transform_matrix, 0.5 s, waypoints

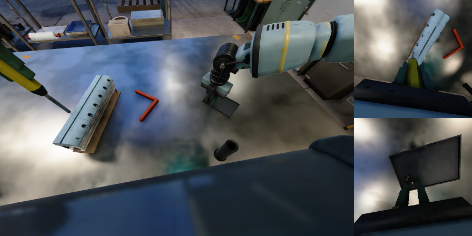R 534 -226 777, 0 0 -100, -79 -61 0, 20. L 504 323 1023, 0 -1 -100, 0 -100 1, 30. Base. Camera 208 -11 1209, 51 -9 -85, -17 -99 0
right matrix: 0.613 -0.790 -0.001 0.534 -0.790 -0.613 0.000 -0.226 0.000 0.001 -1.000 0.777; gripper: 0.020
left matrix: 1.000 -0.002 -0.003 0.504 -0.002 -1.000 -0.011 0.323 -0.003 0.011 -1.000 1.023; gripper: 0.030
base: 0.000 0.000 0.000

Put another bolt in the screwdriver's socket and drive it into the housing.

right matrix: 0.613 -0.790 0.001 0.534 -0.790 -0.613 0.000 -0.226 0.000 -0.001 -1.000 0.775; gripper: 0.004
left matrix: 1.000 -0.003 -0.006 0.503 -0.004 -1.000 -0.010 0.322 -0.006 0.010 -1.000 1.020; gripper: 0.000
